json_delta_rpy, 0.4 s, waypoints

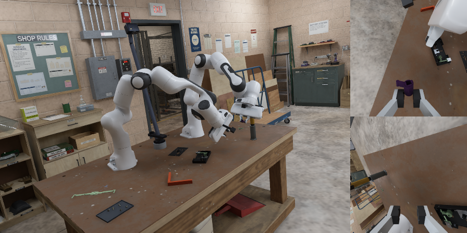R 590 73 170, 0 63 -77, -15 -76 -63, 27. L 628 221 212, -1 -63 -77, -95 -24 20, 14. Camera 1510 -1163 643, -73 66 -21, 69 72 -13

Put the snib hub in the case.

{"right": {"position": {"x": 16.9, "y": 12.5, "z": -1.6}, "rotation": {"roll": 4.1, "pitch": 9.6, "yaw": -9.8}}, "left": {"position": {"x": -17.2, "y": -57.3, "z": -64.9}, "rotation": {"roll": -4.0, "pitch": -9.5, "yaw": -10.0}, "grip": 0.13}}
